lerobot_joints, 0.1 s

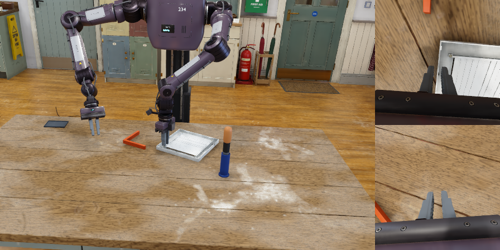R joints 47 76 -103 99 -1 -9 -108, 429 -342 106, 52 24 -82, 43 -90 0, 14. L joints 70 0 -125 73 -52 -10 -129, 386 -16 55, 0 0 -100, -91 42 0, 13. Torso joints 889. Base. Camera 1906 156 862, -91 -4 -42, -6 100 4
{"right_j1.pos": 47.1, "right_j2.pos": 76.3, "right_j3.pos": -103.3, "right_j4.pos": 99.4, "right_j5.pos": -0.7, "right_j6.pos": -8.6, "right_j7.pos": -107.9, "right_grip.pos": 13, "left_j1.pos": 70.0, "left_j2.pos": -0.1, "left_j3.pos": -124.5, "left_j4.pos": 72.7, "left_j5.pos": -51.6, "left_j6.pos": -10.0, "left_j7.pos": -129.3, "left_grip.pos": 12, "t1.pos": 888.9, "forward.pos": 0.0, "left.pos": 0.0, "turn_left.pos": 0.0}

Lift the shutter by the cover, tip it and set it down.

{"right_j1.pos": 47.1, "right_j2.pos": 76.3, "right_j3.pos": -103.3, "right_j4.pos": 99.4, "right_j5.pos": -0.7, "right_j6.pos": -8.6, "right_j7.pos": -107.9, "right_grip.pos": 13, "left_j1.pos": 68.6, "left_j2.pos": -0.7, "left_j3.pos": -125.4, "left_j4.pos": 70.5, "left_j5.pos": -50.3, "left_j6.pos": -9.8, "left_j7.pos": -130.4, "left_grip.pos": 12, "t1.pos": 888.9, "forward.pos": 0.0, "left.pos": 0.2, "turn_left.pos": 0.0}
